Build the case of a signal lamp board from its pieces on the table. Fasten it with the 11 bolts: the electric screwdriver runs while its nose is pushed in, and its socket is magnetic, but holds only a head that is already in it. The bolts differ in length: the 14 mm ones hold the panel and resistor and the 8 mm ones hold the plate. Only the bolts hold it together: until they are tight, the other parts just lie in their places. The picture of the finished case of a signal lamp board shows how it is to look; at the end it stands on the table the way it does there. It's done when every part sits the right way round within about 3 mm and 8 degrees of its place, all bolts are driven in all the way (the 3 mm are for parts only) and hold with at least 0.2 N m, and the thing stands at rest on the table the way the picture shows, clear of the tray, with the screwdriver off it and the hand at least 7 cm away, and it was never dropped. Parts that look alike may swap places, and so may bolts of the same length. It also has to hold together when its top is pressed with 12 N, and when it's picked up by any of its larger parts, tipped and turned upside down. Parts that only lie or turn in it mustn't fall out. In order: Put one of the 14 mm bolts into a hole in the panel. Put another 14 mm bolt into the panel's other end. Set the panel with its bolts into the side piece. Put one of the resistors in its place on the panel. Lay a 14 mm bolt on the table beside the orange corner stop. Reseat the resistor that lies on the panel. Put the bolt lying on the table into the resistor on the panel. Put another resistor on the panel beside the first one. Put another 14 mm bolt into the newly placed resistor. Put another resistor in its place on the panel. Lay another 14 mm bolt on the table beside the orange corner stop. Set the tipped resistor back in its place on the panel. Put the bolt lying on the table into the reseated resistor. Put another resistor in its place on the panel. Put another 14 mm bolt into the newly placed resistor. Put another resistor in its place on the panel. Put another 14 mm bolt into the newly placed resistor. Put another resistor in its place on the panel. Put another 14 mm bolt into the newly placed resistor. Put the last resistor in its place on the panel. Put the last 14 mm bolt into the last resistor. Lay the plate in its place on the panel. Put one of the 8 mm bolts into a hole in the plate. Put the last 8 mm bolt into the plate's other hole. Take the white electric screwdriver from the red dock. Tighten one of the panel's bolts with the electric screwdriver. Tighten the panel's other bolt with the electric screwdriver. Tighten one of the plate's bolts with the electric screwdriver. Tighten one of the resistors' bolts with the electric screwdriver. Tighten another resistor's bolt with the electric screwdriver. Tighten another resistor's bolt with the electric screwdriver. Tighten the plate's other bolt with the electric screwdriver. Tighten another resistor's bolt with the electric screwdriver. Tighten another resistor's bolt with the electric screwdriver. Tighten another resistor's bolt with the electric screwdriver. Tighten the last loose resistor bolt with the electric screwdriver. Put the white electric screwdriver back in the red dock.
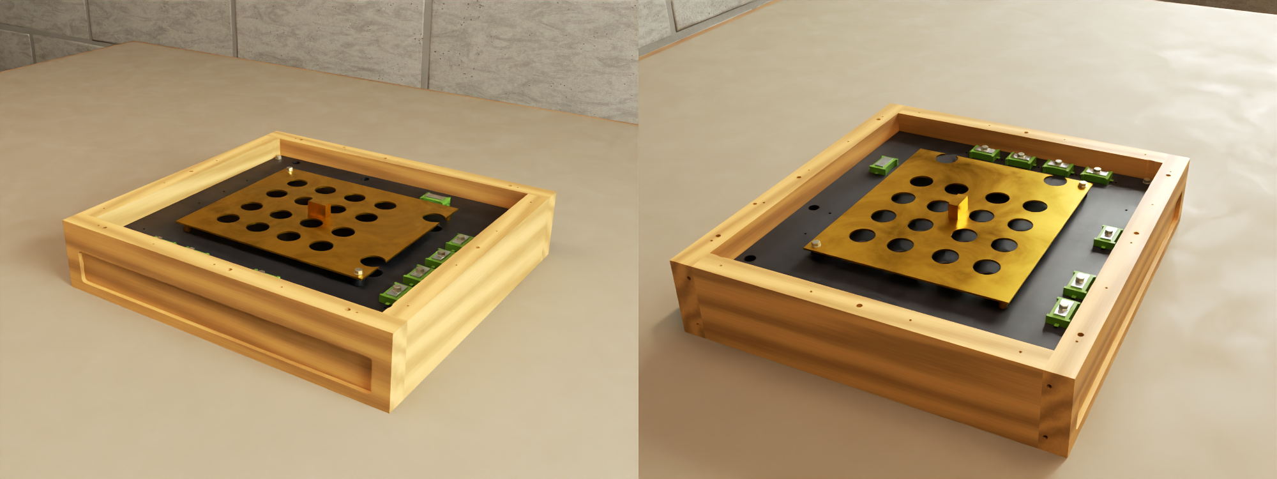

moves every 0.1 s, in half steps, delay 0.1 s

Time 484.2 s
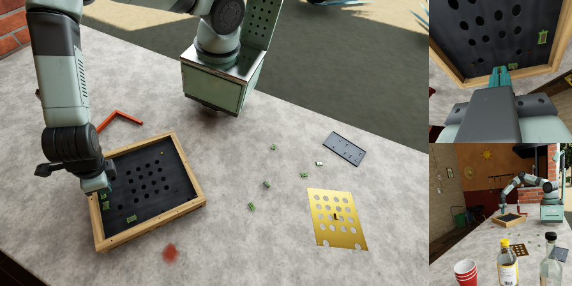C557 R431641296488599495542500409006e438535365

R489508500499496501500
hold
hold
hold
hold
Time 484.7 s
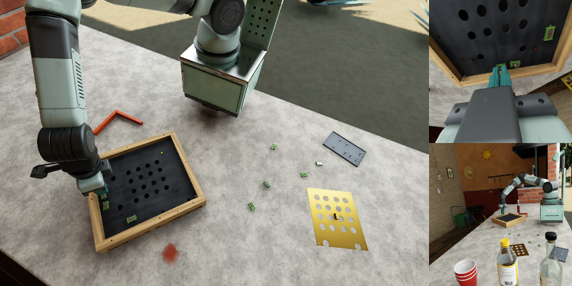C557 R428642296488599494544500410006e436537366

R500500500
hold
R500500500501500499500
hold
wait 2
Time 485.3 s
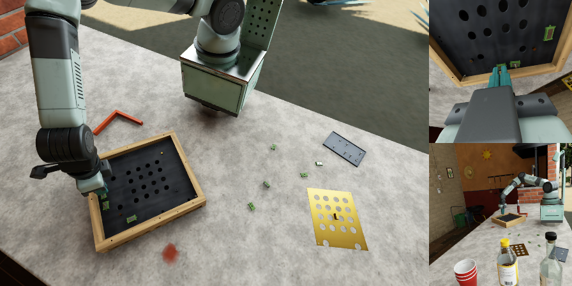C557 R429642296489599494544500410006e436537366

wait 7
R499504499
R499508499
R499510499
R499510499
R499510499
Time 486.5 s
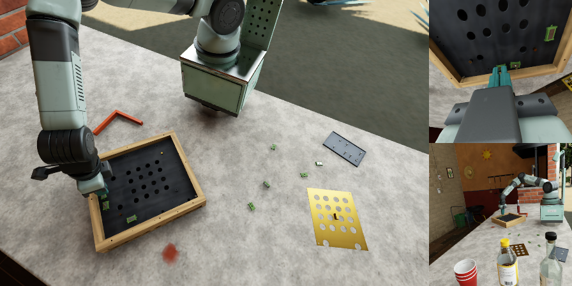C557 R428644296489599494544500410006e436538366

R499508499
R500508500
R500508500
R500506500
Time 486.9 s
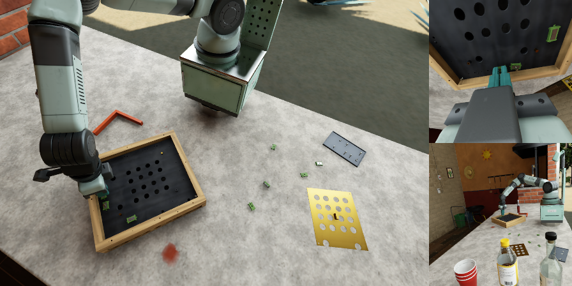C557 R428646296489599494544500410006e436540365

hold
R500502500
R497504500
hold
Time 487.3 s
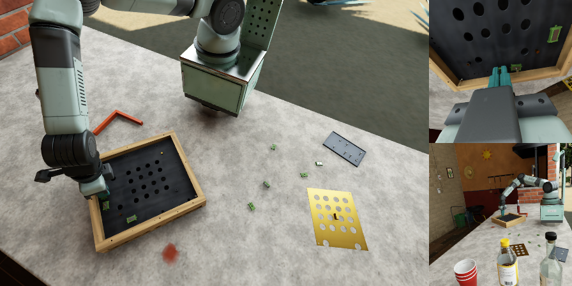C557 R428647296489599494544500410006e436540365

R497504500
R497504500
R497504500499500501500
R499504499496500507500
